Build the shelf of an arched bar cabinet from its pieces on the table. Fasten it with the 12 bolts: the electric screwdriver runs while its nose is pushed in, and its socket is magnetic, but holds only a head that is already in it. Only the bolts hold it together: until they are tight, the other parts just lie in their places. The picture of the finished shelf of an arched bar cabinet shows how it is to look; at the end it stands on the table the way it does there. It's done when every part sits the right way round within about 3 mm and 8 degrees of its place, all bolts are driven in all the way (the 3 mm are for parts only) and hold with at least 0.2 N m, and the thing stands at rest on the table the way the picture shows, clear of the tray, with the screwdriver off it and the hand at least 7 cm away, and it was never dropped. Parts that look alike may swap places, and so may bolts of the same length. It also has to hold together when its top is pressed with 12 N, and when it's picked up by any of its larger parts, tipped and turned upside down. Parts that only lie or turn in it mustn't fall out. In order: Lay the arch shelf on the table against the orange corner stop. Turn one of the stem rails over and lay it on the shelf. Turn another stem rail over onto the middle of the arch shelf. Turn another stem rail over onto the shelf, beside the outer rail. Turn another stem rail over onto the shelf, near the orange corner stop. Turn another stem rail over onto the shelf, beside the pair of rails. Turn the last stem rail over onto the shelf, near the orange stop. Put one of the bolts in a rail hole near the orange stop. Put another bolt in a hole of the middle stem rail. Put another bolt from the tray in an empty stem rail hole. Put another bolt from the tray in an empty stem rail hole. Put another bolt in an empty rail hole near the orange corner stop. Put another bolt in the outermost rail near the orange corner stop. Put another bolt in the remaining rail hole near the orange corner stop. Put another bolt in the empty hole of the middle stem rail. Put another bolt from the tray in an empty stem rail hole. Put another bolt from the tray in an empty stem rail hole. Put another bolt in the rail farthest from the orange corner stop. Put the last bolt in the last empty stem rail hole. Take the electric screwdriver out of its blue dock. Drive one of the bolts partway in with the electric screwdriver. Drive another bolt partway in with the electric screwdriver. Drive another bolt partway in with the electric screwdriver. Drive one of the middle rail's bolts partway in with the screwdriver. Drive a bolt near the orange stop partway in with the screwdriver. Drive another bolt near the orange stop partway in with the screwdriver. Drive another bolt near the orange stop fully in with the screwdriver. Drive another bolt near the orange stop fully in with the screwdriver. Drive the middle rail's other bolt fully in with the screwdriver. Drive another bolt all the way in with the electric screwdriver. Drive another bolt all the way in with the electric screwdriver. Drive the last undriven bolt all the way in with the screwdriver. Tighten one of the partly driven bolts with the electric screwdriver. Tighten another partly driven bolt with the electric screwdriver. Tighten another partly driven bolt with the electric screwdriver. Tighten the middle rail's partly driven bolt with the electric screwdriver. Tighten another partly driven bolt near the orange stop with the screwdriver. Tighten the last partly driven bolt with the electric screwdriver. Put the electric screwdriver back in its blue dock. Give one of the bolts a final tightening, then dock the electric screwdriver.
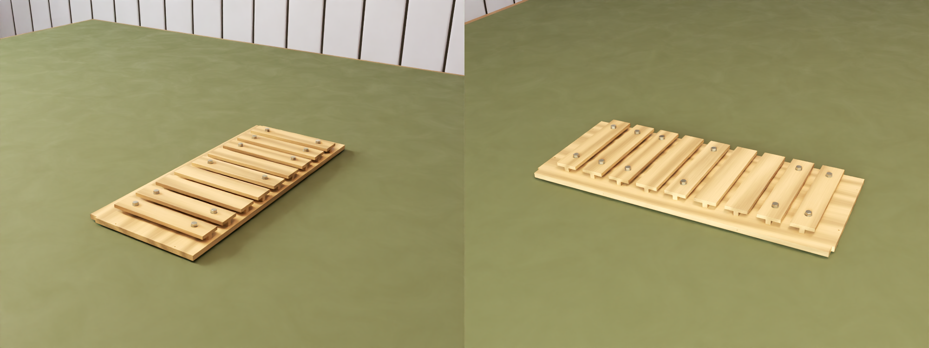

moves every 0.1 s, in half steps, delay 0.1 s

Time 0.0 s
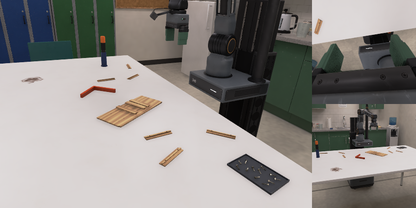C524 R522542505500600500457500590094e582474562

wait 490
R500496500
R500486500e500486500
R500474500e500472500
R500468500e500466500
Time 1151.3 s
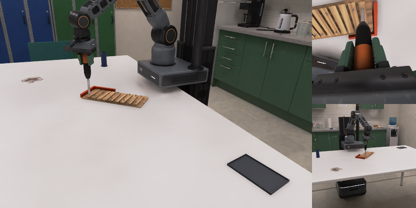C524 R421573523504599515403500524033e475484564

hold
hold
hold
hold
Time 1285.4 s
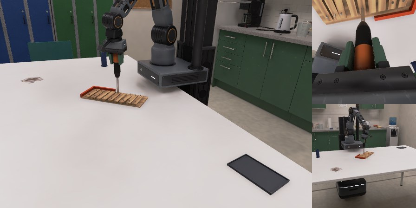C524 R455573533504599514404500528033e495471576

hold
R500508500
hold
hold
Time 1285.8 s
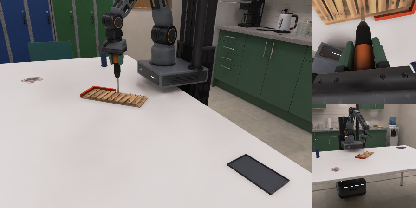C524 R455574533504599514404500528033e495471575

R501508502
hold
R501508502
hold
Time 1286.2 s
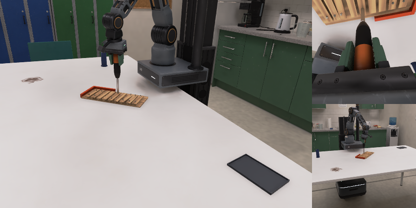C524 R455574533504599514404500528033e495471575

R500510500
hold
hold
R501510502
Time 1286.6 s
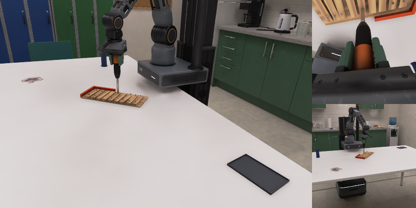C524 R455574533504599514404500528033e495471575

hold
hold
hold
hold
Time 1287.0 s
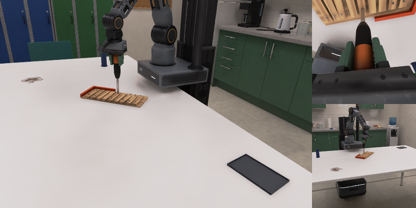C524 R455574533504599514404500527033e495471575

hold
hold
hold
hold
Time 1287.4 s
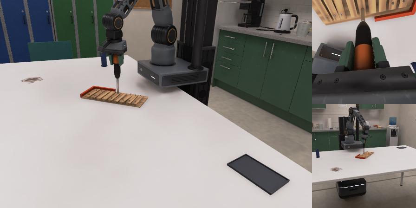C524 R455574533504599514404500528033e495471575

hold
hold
hold
hold
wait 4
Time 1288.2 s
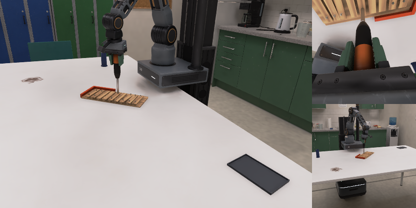C524 R455574533504599514404500528033e495471575

hold
hold
hold
hold
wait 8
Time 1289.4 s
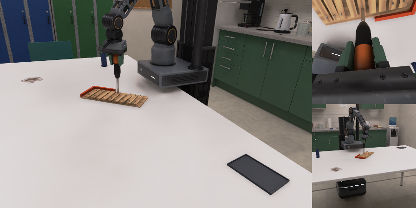C524 R455574533504599514404500528033e495471575

hold
hold
hold
hold
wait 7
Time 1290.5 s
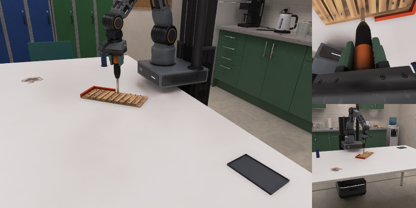C524 R455574533504599514404500528033e495471575

hold
hold
hold
hold
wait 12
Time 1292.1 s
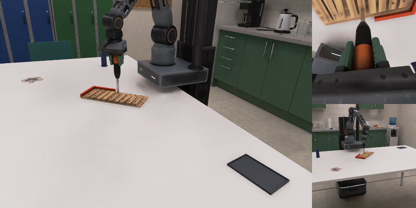C524 R455574533504599514404500528033e495471575

hold
hold
hold
hold
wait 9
